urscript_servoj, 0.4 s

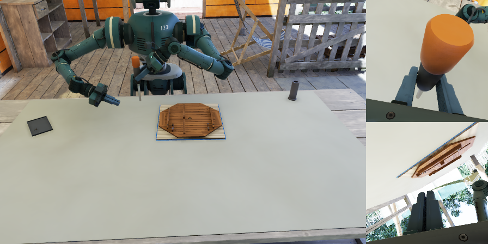R joints 20 68 -35 111 -51 49 -57, 404 -181 119, 17 90 -40, -91 30 29, 2. L joints 65 25 -53 111 -100 69 -4, 431 -63 265, 14 -78 -61, -98 -17 0, 29. Torso joints 333. Base. Camera 1610 95 793, -83 3 -55, 5 100 -1
servoj([0.3423, 1.1938, -0.6101, 1.9427, -0.8903, 0.8518, -0.9926]) # right
rq_move(251) # right
servoj([1.1395, 0.4316, -0.9164, 1.9402, -1.7426, 1.2033, -0.0765]) # left
rq_move(188) # left
set_torso([0.333])
set_base([0.000, 0.000, 0.0000])

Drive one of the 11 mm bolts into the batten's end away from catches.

servoj([0.3269, 0.9533, -0.6386, 1.9428, -0.9446, 0.7588, -1.2909]) # right
rq_move(255) # right
servoj([1.1415, 0.4237, -0.9191, 1.9429, -1.7501, 1.2006, -0.0659]) # left
rq_move(255) # left
set_base([0.000, 0.000, 0.0001])
